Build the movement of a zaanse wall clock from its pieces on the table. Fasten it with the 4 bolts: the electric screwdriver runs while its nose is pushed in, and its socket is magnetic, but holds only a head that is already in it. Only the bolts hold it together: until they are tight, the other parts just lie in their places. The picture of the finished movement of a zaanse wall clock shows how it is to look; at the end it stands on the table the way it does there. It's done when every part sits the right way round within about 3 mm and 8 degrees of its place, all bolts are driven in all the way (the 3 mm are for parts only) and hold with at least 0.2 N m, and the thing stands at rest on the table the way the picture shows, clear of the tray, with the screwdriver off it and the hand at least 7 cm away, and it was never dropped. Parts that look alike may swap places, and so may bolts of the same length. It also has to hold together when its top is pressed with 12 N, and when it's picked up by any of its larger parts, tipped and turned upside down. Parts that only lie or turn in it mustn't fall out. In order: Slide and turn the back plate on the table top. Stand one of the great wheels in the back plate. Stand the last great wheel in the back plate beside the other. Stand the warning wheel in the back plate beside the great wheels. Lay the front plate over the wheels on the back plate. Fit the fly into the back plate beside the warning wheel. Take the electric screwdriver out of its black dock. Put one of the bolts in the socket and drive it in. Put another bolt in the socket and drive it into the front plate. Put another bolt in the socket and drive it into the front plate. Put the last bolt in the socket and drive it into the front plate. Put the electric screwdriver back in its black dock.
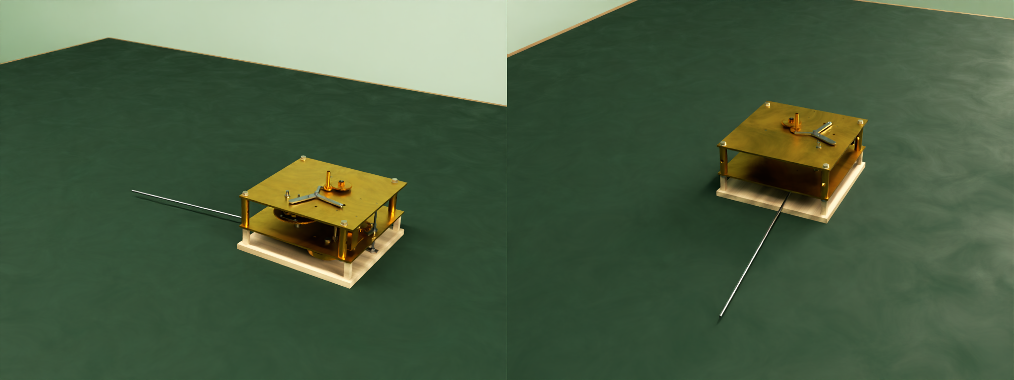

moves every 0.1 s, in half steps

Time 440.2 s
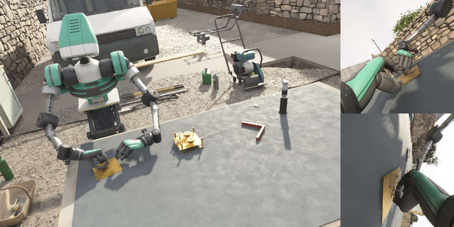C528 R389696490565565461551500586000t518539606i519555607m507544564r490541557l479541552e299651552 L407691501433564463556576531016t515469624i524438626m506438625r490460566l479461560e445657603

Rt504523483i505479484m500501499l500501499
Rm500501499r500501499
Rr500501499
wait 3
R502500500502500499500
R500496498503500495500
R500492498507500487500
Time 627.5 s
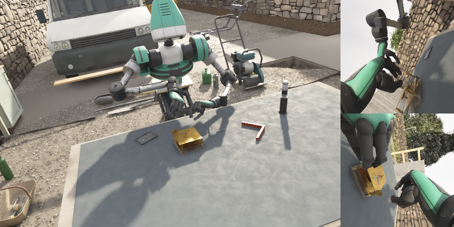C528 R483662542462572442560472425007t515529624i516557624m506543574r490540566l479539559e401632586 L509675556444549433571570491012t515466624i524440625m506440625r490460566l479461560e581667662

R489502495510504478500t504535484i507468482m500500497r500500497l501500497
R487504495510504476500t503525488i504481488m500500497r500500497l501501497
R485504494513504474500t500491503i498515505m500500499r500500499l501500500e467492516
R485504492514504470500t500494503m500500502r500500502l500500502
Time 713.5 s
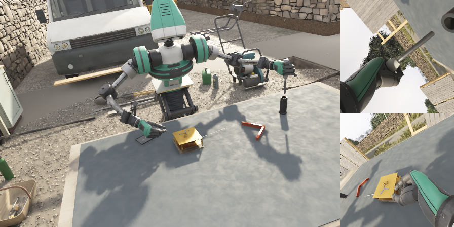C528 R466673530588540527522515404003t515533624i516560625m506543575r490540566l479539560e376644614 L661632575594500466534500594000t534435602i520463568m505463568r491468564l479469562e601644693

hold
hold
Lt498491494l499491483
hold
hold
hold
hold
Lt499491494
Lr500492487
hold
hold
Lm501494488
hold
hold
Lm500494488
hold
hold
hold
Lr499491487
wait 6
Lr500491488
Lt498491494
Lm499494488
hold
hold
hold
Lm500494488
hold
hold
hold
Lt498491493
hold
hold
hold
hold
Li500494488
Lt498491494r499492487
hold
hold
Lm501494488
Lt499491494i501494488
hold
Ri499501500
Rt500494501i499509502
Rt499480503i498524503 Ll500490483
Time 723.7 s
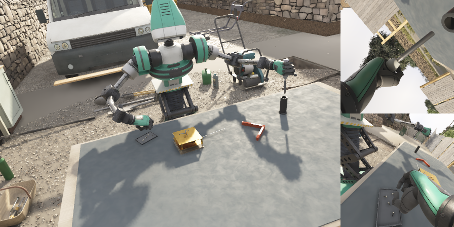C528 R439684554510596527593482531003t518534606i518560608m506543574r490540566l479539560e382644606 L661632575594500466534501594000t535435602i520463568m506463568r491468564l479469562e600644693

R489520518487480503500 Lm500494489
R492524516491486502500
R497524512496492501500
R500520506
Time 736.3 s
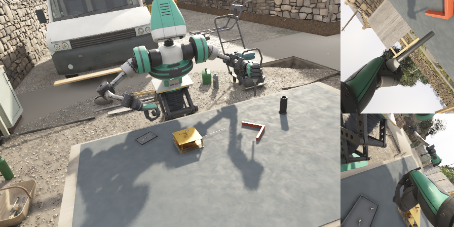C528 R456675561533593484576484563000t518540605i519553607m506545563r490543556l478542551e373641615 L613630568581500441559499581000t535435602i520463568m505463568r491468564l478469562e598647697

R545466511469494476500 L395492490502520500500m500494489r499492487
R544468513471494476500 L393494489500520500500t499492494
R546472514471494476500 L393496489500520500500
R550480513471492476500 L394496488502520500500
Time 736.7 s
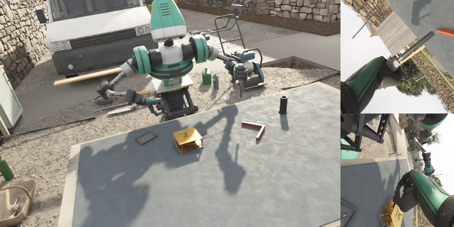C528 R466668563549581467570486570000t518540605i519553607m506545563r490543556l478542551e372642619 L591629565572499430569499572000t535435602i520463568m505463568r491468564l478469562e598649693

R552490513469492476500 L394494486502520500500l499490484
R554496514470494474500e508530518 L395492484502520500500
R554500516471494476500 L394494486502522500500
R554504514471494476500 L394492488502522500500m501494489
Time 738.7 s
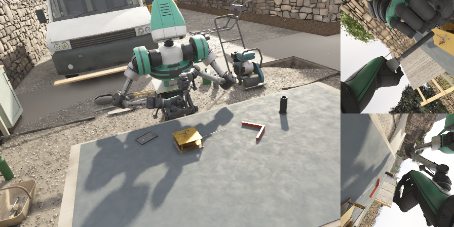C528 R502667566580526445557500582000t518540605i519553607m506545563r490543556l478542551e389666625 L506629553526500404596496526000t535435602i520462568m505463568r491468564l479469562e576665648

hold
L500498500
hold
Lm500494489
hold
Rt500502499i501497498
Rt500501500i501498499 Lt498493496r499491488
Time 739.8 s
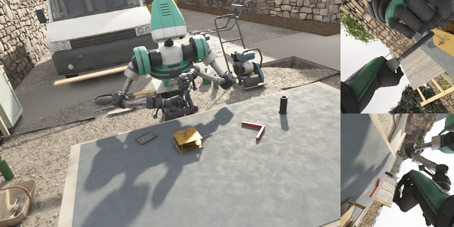C528 R501667566580526445557500582000t518540605i519554607m506544566r490542558l478541553e389666625 L506629552526500403596496526000t535435602i520462568m505463568r491468564l479469562e576665648

Rm500500503r500499503
Rl501500502 Lm501494489
Rm500500502r500500502
Rt501500501m500500502l500500501
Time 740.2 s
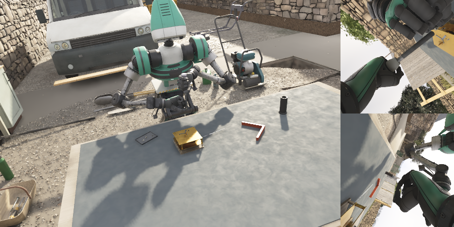C528 R501667566580526445557500582000t517540605i519554607m506544569r490541562l479540556e389666625 L506629552526500403596496526000t535435602i520462568m506463568r491468564l479469562e576665648

hold
Rl500499501
Rm500500501
Rr500499501 Lm500494489
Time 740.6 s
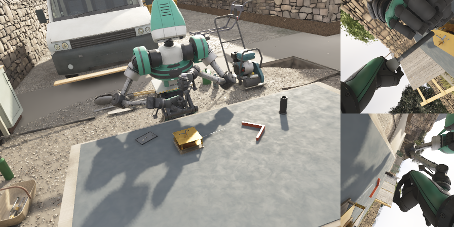C528 R501667566580526445557500582000t518540606i519554607m507544570r490541562l479539557e389666625 L506629552526500403596496526000t535435602i520462568m506463568r491468564l479469562e576665648

hold
hold
Rt500501499
hold
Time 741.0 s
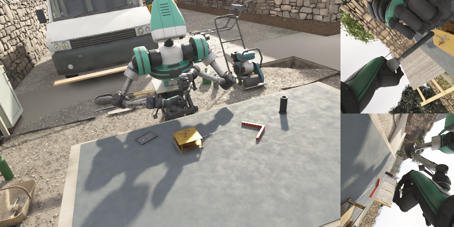C528 R501667566580526445557500582000t518540606i519554607m507544570r490540563l479539557e389666625 L506629552526500403596496526000t535435602i520462568m506463568r491468564l479469562e576665648

Lt499493495r500491488
hold
Rm500500501
Lm499494489
hold
hold
hold
hold
Lr499491488
hold
Lm500494489
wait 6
Lm501494489
hold
hold
hold
hold
hold
Lm500494489
Ll498490485
hold
hold
Ll499490485
hold
Lm499494489
hold
Ll499490484
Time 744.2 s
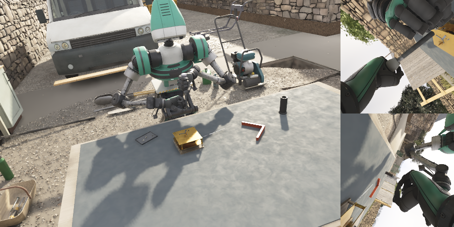C528 R501667566580526445557500582000t518540606i519554607m507543571r490540563l479539557e389666625 L506629552526500403596496526000t535435602i520462568m505463568r491468564l478469562e576665648

L496500499502504500500
L494500499502510500500
L490500498500516500500
L488502497500520500500
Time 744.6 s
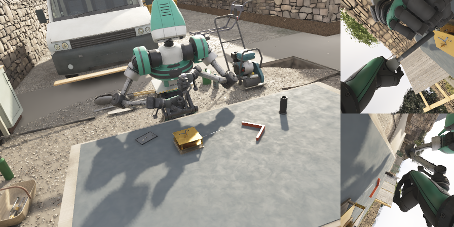C528 R501667566580526445557500582000t518540606i519554607m507543571r490540563l479539557e389666625 L504629552519500402598496519000t535435602i520462568m505463568r491468564l479469562e578663648

L488502497502518500500m500494489
L490500498502514500500
hold
Ll500490485
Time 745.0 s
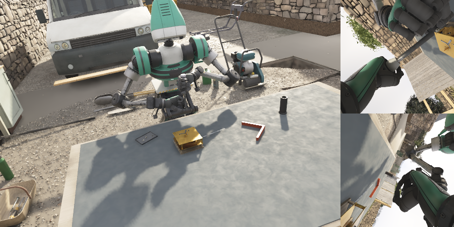C528 R501667566580526445557500582000t518540606i519554607m507543571r490540563l479539557e389666625 L502630551511501401599496511000t535435602i520462568m505463568r491468564l479469562e582660648

hold
hold
Lm501494489
Li502493489
hold
Lt498493495
hold
Ll499490485
Lm500494489
Li501494489
hold
hold
hold
hold
Li500493489m499494489
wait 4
Lt499494496
Lm500494489
Li501494489
hold
hold
hold
L500500500m501494489
L500502500
L500504502
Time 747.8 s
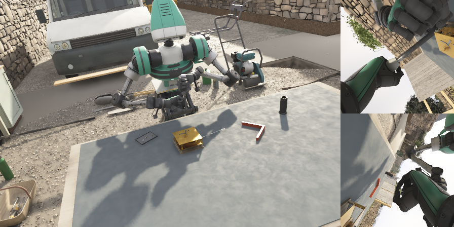C528 R501667566580526445557500582000t518540606i519554607m507543571r490540563l479539557e389666625 L502630551511501401599496511000t535434602i520462568m506463568r491468564l479469562e582660648

L501504502
L502502500i501494489
L500502500r500491487
hold
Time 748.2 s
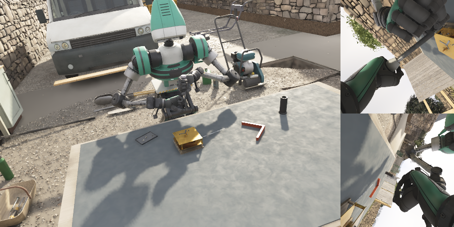C528 R501667566580526445557500582000t518540606i519554607m507543571r490540563l479539557e389666625 L503631551511501401599496511000t535434602i520462568m506463568r491468564l479469562e582660648

L500500502t499494497
Lm500494489r499491488
L500500500
hold
hold
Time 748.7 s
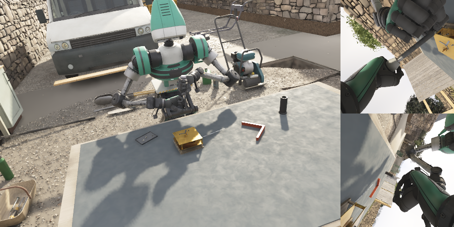C528 R501667566580526445557500582000t518540606i519554607m507543571r490540563l479539557e389666625 L503631551511501401599496511000t535435603i520462568m506463568r491468564l479469562e582661649

L500500502
hold
Lt498493495m499494489
L500500500
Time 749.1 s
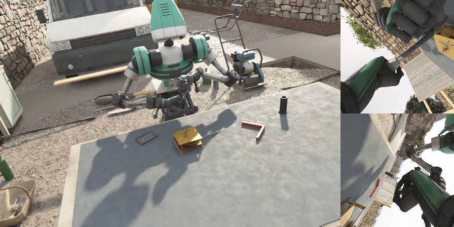C528 R501667566580526445557500582000t518540606i519554607m507543571r490540563l479539557e389666625 L503632551511501401599496511000t535435602i520462568m505463568r491468564l479469562e582661649

hold
hold
hold
hold
hold
Lm500493489
hold
hold
hold
Lm501494489
Lr499491489
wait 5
Lt499494495
Lm500494489
Ll499490486
hold
hold
Lt499494497
hold
hold
Lm499494489
hold
hold
hold
hold
Ll499490485
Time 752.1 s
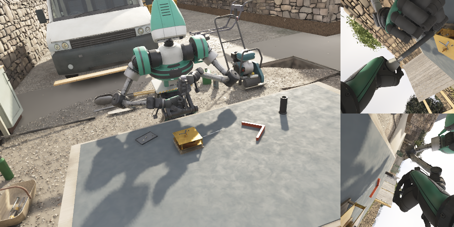C528 R501667566580526445557500582000t518540606i519554607m507543571r490540563l479539557e389666625 L503632551511501401599496511000t535435602i520462568m505463568r491468564l479469562e582661649

L500496502m500494489
hold
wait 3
Lm501493489
L502500500
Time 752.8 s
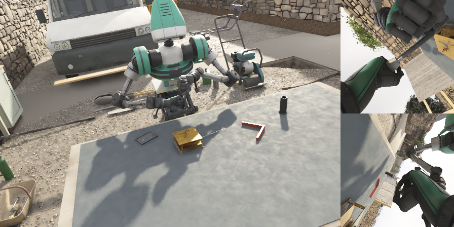C528 R501667566580526445557500582000t518540606i519554607m507543571r490540563l479539557e389666625 L503631551511501401599496511000t535435602i520462568m506463568r491468564l479469562e582661649

hold
L500502500
Rt499500500 Lt498493495
hold
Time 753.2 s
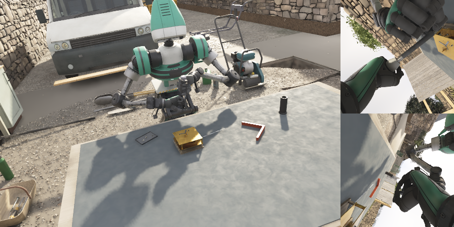C528 R501668566580526445557500582000t518540606i519554607m507543571r490540563l479539557e389666625 L503632551511501401599496511000t535435602i520462568m506463568r491468564l479469562e582661649

L500500502r500491489
Lm500494489
hold
hold
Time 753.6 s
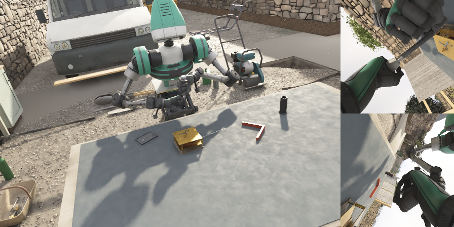C528 R501668566580526445557500582000t518540606i519554607m507543571r490540563l479539557e389666625 L503632552511501401599496511000t535435602i520462568m506463568r491468564l479469562e582661649

L500500500
hold
hold
Lt499494496
Lm499494489
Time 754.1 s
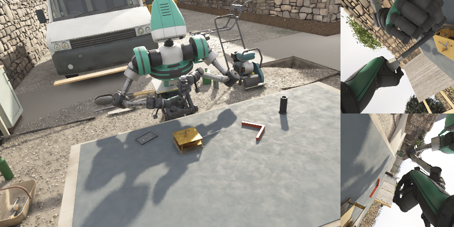C528 R501668566580526445557500582000t518540606i519554607m507543571r490540563l479539557e389666625 L503632551511501401599496511000t535435602i520462568m506463568r491468564l479469562e582661649

hold
hold
Lr499491488
hold
hold
Lm500494489
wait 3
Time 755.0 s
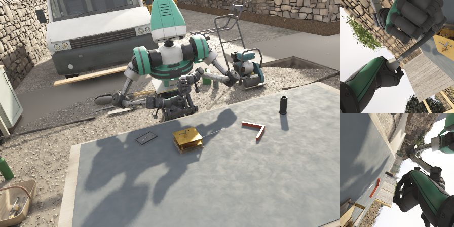C528 R501667566580526445557500582000t518540606i519554607m507543571r490540563l479539557e389666625 L503632551511501401599496511000t535435602i520462568m506463568r491468564l479469562e582661649

hold
hold
Lm501494489
Li501494488
hold
hold
hold
Ll500490485
hold
Lm500494489
Lt498493496
Ll499490485
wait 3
L500498502i501494489
L500496500
hold
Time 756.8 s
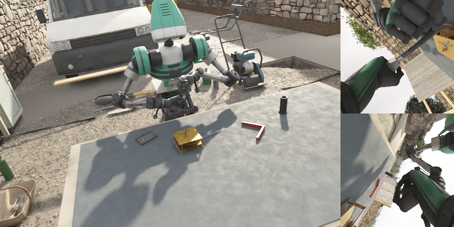C528 R501667566580526445557500582000t518540606i519554607m507543571r490540563l479539557e389666625 L503632551511501401599496511000t535435602i520462568m506463568r491468564l479469562e582661649

L501498496m499494489
hold
Rt500501499 L500500498
hold
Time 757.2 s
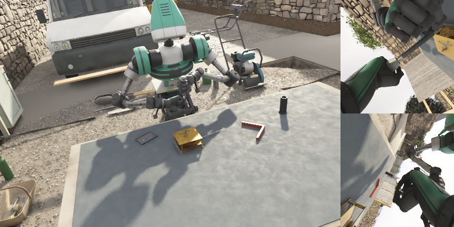C528 R501667566580526445557500582000t518539606i519554607m507543571r490540563l479539557e389666625 L503632551511501401599496511000t535435602i520462568m505463568r491468564l479469562e582660649

hold
hold
L500500500m500494489
hold
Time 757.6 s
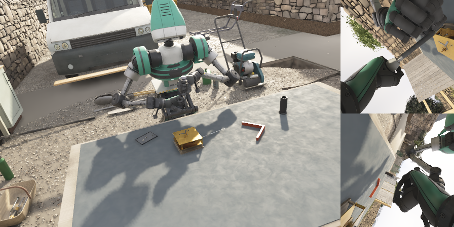C528 R501668566580526445557500582000t518539606i519554607m507543571r490540563l479539557e389666625 L503632551511501401599496511000t535435602i520462568m505463568r491468564l479469562e582660649

L500502502
L500498502
Rt500501500
hold
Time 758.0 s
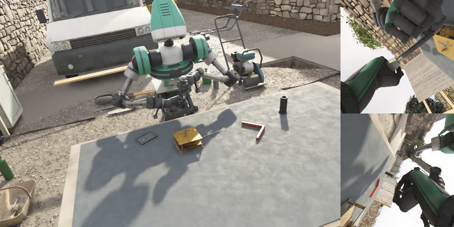C528 R501667566580526445557500582000t518540605i519553607m507543571r490540563l479539557e389666625 L503632551511501401599496511000t535435602i520462568m505463568r491468564l479469562e582660649

Lm501494489
hold
Lt499493495
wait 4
Lm500494489
hold
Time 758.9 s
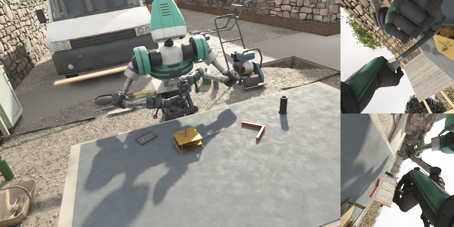C528 R501667566580526445557500582000t518540606i519553607m507543571r490540563l479539557e389666625 L503632551511501401599496511000t535435602i520462568m506463568r491468564l479469562e582660649

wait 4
Ll499490485
hold
Lm499494489
hold
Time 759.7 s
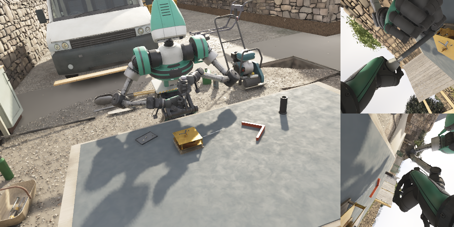C528 R501667566580526445557500582000t518540606i519553607m507543571r490540563l479539557e389666625 L503632551511501401599496511000t535435602i520462568m505463568r491468564l479469562e582661649

hold
hold
hold
Lm500494489
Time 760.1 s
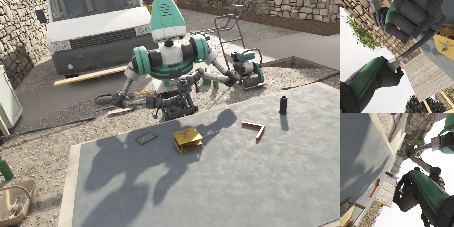C528 R501667566580526445557500582000t518540606i519553607m507543571r490540563l479539557e389666625 L503632551511501401599496511000t535435602i520462568m505463568r491468564l479469562e582661649

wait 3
Lr499491488
hold
hold
Lm501494489
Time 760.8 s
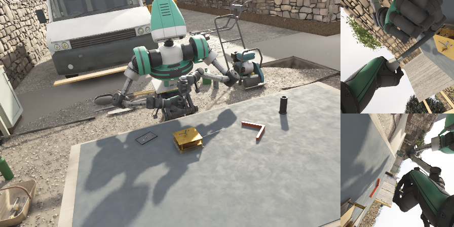C528 R501667566580526445557500582000t518540606i519553607m507543571r490540563l479539557e389666625 L503632551511501401599496511000t535435602i520462568m505463568r491468564l479469562e582661649

hold
hold
hold
hold
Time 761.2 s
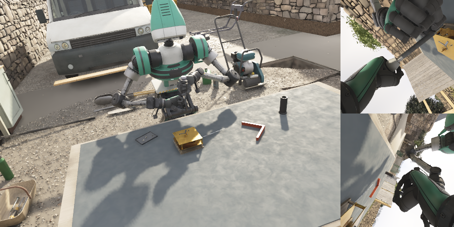C528 R501667566580526445557500582000t518540606i519553607m507543571r490540563l479539557e389666625 L503632551511501401599496511000t535435602i520462568m506463568r491468564l479469562e582661649

Rt499500500 L500500500
L500502500i500493489m500494489
L500502502t498492496
L500502502
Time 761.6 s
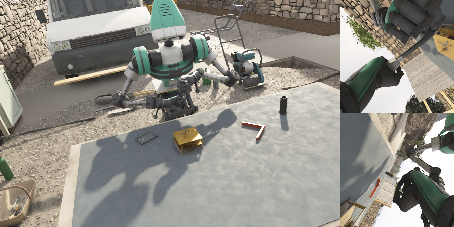C528 R501668566580526445557500582000t518540606i519553607m507543571r490540563l479539557e389666626 L503632551511501401599496511000t535435602i520462568m506463568r491468564l479469562e582661649

hold
hold
L498496501i501494489
L498492501
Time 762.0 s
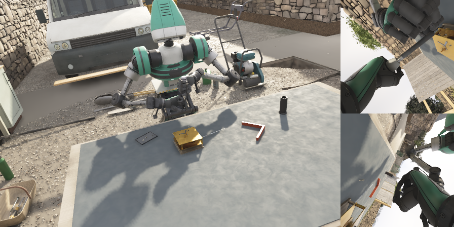C528 R501667566580526445557500582000t518540605i519553607m507543571r490540563l479539557e389666626 L503633551510501401599496510000t535435603i520462568m506463568r491468564l479469562e582660649

L500488502
L500488502t499492494
L500488502
L500490500
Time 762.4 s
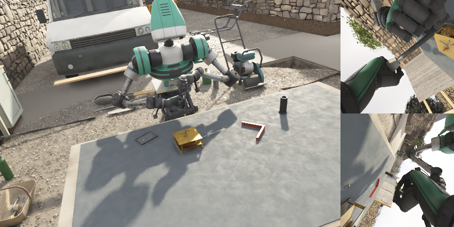C528 R502667566580526445557500582000t518540606i519553607m507543571r490540563l479539557e389666625 L503631551511501401599496510000t535435602i520462568m506463568r491468564l479469562e582660648

L502490500i501494489
L502492500m499494489r499491489
hold
hold
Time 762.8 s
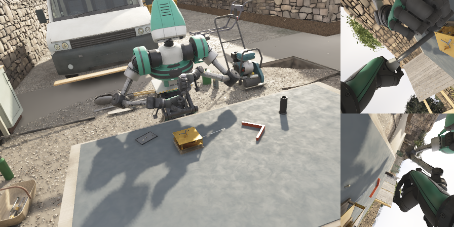C528 R501667566580526445557500582000t518540606i519553607m507543571r490540563l479539557e389666625 L503629551511501401599496511000t535435602i520462568m505463568r491468564l479469561e582659647

Ll499490484
hold
Lm500494489
hold
hold
Li502494489l499490485
hold
hold
Lt498493495m501494489
hold
hold
Lt498493495i501494489
hold
hold
Lr500491489
Lm500494489
hold
Lt498494496
Ll500490485
Li500493489
Lm499494489
hold
Ll499490485
hold
hold
Li501494489r499491488
hold
Lm500494489
hold
hold
hold
Lm501494489
hold
Li502494489r499491489
Lt499495497
hold
hold
hold
Lm500494489l499490486
hold
Li501494489
hold
hold
Lt498494496
Lm499494489
hold
Li500493489
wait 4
Lm500494488
Li501494489
hold
Lm501494489
hold
Lt499494497
hold
Rt500501500i500499500 Li502494489
Rt500502499i500498499m500500498r500501499l500501499
Rm500500497r500501498l500501498
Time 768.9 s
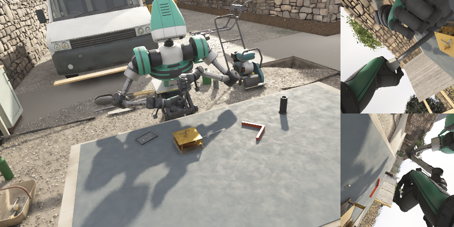C528 R501667566580526445557500582000t518541605i519553607m507543570r490541562l479540556e389666625 L503629551511501401599496511000t535435603i520462568m506463568r491468564l479469562e582660647

Rt500502499r500501497 Lt499493495
Rm500500498l500500498 Lm500494489
Rm500501498r500500498l500500499 Ll500490485
Li501494489
hold
hold
Lm499494489
hold
hold
Li500493489l499490486
hold
hold
Lm500494489
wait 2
Li501494489
hold
Lm501494489r500491489
R498500501
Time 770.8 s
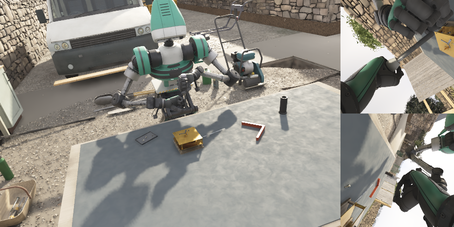C528 R501667566580526445557500582000t518541605i519553607m507545567r490541559l478540554e389666625 L503629551511501401599496511000t535435602i520462568m505463568r491468564l479469562e582660647

R492498506
R484494513 Lt498493495
R474490522
R464488526
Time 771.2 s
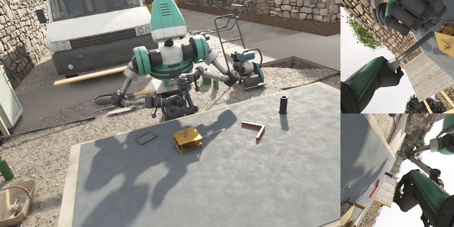C528 R498667568579526445557500582000t518541605i519553607m507545567r490541559l478540554e386665628 L503630551511501401599496511000t535435602i520462568m506463568r491468564l479469562e582660647

R460486529 Li501494489
R462488528 Lm500494489
R471490524 Lt498494496
R482492516
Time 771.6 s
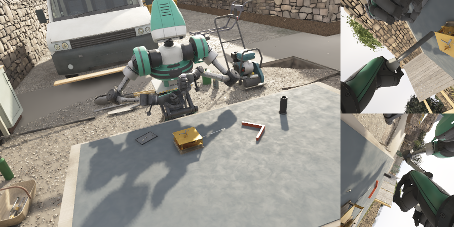C528 R491664574580526445557500582000t518541605i519553607m507545567r490541559l478540554e380661634 L503629551511501401599496511000t535434602i520462568m506463568r491468564l479469562e582659647

Lr499491489
hold
hold
hold
Lm499494489
hold
Lt499494497
hold
hold
hold
Lm500494489
hold
Lt499493495i502494489l499490485
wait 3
Lm501494489
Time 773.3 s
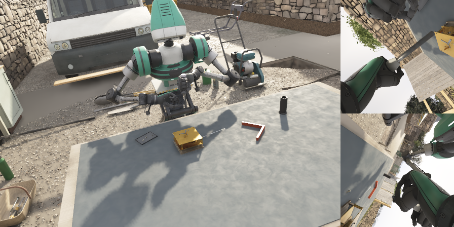C528 R490664574580526445557500582000t518541605i519553607m507545567r490541559l478540554e379660635 L503629551511501401599496511000t535435602i520462568m505463568r491468564l479469562e582660647

Li501494489
hold
hold
hold
Lr499491488
Lm500494489
hold
hold
Li500493489
Lt498493496
Lm499494489
hold
hold
hold
Li501494489
hold
Lm500494489
hold
hold
Lt498493495r499491489
hold
Li502494489m501494489
hold
hold
hold
hold
hold
hold
Li501494489
Lm500494489
hold
hold
hold
Lt499494496
hold
Lm499494489
hold
hold
hold
hold
hold
hold
Lm500493489
hold
hold
Li500494489
Ll500490485
Lr500491489
Lm501494489
hold
hold
Li501494489
hold
Ll499490485
Lr499491489
Lm500494489
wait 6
Lt498495496
Li502494489m499494489
hold
hold
hold
hold
hold
Li501494489m500494489l499490486
hold
hold
L502498500t499495497
L508500500500498500500
L518500501500496500500
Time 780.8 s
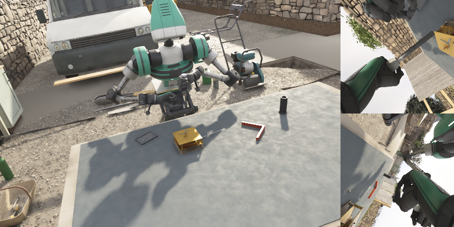C528 R490664574580526445557500582000t518541605i519553607m507545567r490541559l478540554e379660635 L504630551512500401599496511000t535435601i520462568m505463568r491468564l479469562e583659648

L537500501502492500500
L558498500502486499500m501494489
L579498499502480499500r499491489
L593500499500478500500
